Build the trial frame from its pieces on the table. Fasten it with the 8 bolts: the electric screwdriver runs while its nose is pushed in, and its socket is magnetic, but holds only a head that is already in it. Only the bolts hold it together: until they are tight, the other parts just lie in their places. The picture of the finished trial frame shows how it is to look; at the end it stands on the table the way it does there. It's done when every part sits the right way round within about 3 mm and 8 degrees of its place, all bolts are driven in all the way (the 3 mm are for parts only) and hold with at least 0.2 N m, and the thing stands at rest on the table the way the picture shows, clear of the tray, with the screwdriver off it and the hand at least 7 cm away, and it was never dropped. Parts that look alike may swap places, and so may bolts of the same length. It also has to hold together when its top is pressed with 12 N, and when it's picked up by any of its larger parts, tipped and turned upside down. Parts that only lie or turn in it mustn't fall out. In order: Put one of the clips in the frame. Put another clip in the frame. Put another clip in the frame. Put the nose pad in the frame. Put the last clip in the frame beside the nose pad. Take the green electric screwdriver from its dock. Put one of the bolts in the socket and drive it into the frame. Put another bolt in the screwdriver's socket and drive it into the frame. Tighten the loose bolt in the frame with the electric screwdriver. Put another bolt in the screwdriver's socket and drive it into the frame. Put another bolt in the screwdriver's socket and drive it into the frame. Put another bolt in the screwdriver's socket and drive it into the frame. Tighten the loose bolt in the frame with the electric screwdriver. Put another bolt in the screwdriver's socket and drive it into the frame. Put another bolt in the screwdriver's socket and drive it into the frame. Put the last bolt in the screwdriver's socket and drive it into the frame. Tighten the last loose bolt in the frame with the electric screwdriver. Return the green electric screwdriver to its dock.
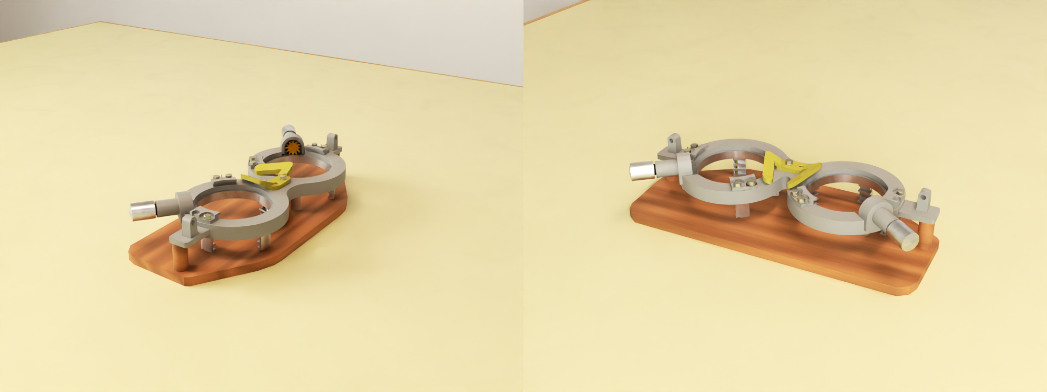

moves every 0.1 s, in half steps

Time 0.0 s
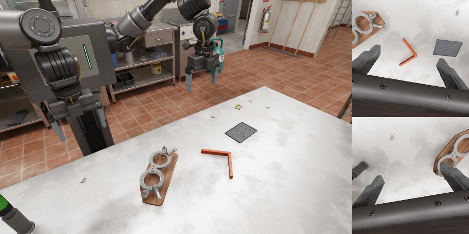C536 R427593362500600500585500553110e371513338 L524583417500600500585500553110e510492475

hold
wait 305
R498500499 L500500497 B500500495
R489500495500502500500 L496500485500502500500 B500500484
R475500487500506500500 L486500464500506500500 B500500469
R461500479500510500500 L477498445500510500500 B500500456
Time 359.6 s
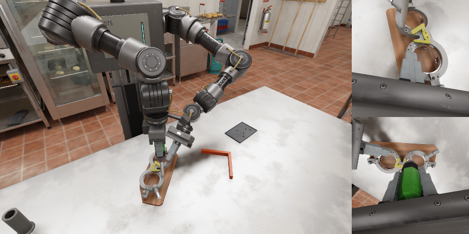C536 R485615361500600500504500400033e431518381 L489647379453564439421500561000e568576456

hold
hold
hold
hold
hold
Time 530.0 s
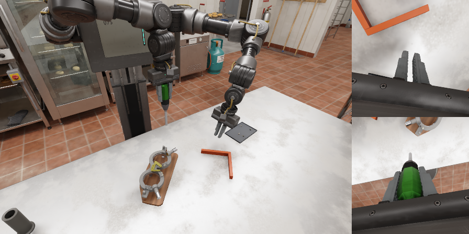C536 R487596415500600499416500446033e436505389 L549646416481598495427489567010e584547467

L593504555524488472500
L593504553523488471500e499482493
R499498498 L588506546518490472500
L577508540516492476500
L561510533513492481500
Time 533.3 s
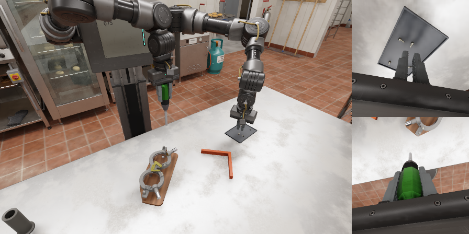C536 R487596415500600499416500446033e436505389 L579652433511598517416500554010e584546466

L499522498
L499524498
L500520497
L499514498
L500508500
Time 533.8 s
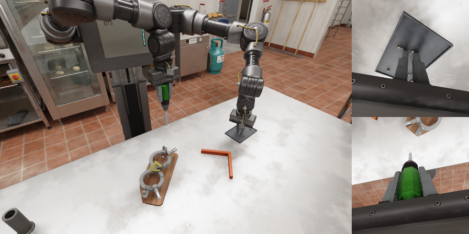C536 R487596415500600499416500446033e436505389 L579657432511598518416499554010e582550465

hold
L500502500
L500502500500500500490
hold
hold
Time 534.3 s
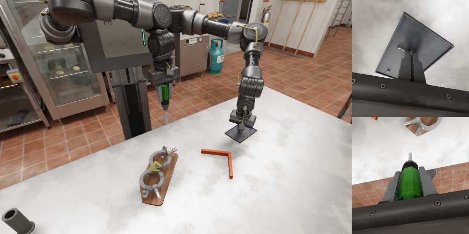C536 R487596415500600499416500446033e436506389 L580658432511598517416500555002e582550465

hold
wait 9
L498498501
L497496503
L493488501498500501500
L485482497495502504500
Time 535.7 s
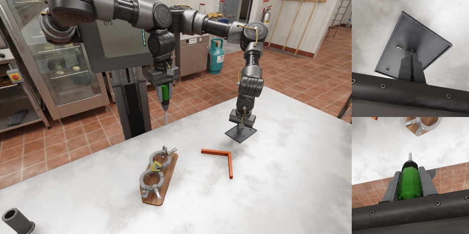C536 R487596415500600499416500446033e436506389 L579657432511598517416500555002e583549465

L469478494492504509500
L451478494487504516500
L430480488479504525500
L412484485473506530500e519496551
L401486484468508534500
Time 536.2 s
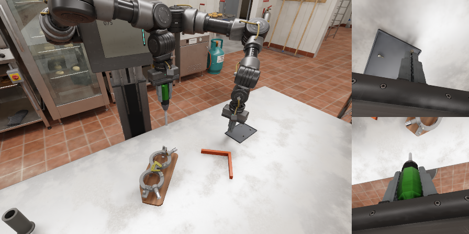C536 R487596415500600499416500446033e436505389 L563652430494600501419494559002e587547475

L392486483464508535500
L389486483464506535500
L389484483463506536500
L389484483461508535500
L389484483460508533500e502538537
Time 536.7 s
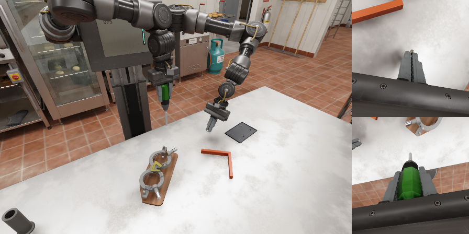C536 R487596415500600499416500446033e436505389 L534648425463588471426491567002e590554489

L391484481460506533500
L391482481458506535500
L395478480459504532500
L398478481462504529500
L407480481465502527500
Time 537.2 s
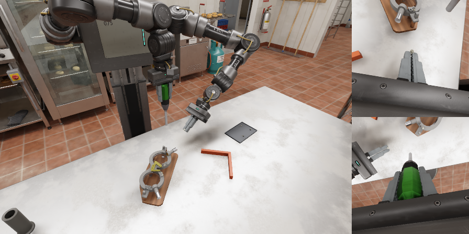C536 R487596415500600499416500446033e436506389 L508643420441562449431495573002e587568493

L415482482471502521500e473558486
L432484481479500515500
L449488480488500510500
L467494486494500505500
L481496490
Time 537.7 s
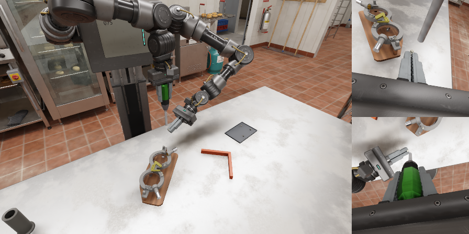C536 R487596415500600499416500446033e436505389 L489638414432541439433500574002e581579489

L491498495
hold
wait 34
R500498500
R502502499
R502508496
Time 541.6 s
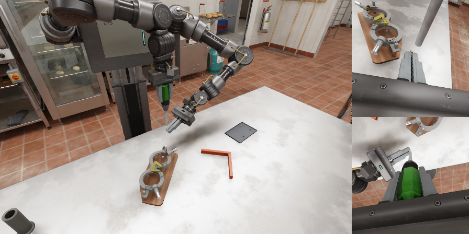C536 R487597415500600499416500446033e436506389 L488638414432541439433500574002e581580488

R502514496
R502516496
R502514496
R500510497 L498498501
R499504498
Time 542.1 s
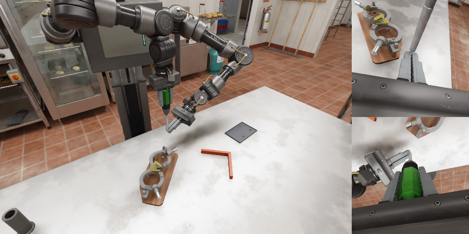C536 R488601414500600499416500446033e437509389 L488638414432541439433500574002e581580488

R499500498 L500498500
hold
hold
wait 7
R500500503500492500500
R498500501500478500500
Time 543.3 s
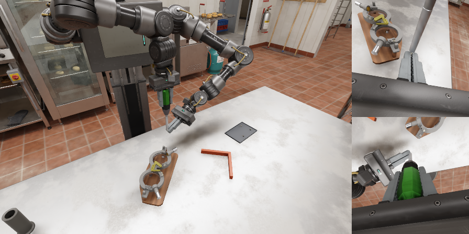C536 R488601414500600499417500444033e437509389 L488638414432541439433500574002e581580488

R498500501500452500500
R500500500500424500500e499480508
R500500500500404500500
R500498500500400500500
R500498500500398500500
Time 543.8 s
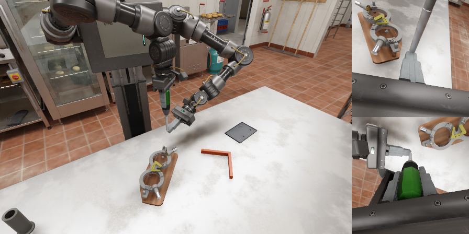C536 R488601414500600499474499403033e437505391 L488638414432541439433500574000e581580488

R500500500502400499500
R500498500502400499500e500476513
R500498500502404499500
R501498502502416499500
R500496503502436499500
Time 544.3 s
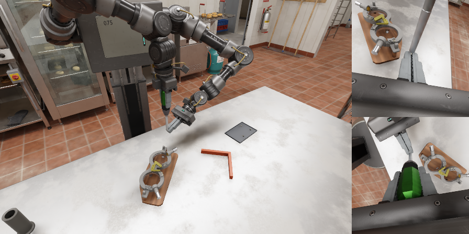C536 R488602413500600500553500415033e438499394 L488638414432541439433500574001e581580488

R498496501500460500500
R498496501502484499500
R498498501502496499500
R500498500
hold
